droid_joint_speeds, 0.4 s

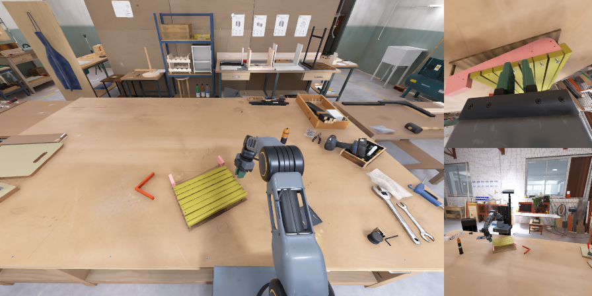R joints -3 53 73 17 67 -121, 587 79 851, -21 26 -94, -89 -44 7, 17. Torso joints 470. Base. Camera 25 167 1507, 76 1 -65, 1 -100 0

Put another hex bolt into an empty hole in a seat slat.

[0.12, -0.02, 0.03, -0.40, 0.36, 0.88, 0.82, 0.000, 0.000, 0.000, 0.000]
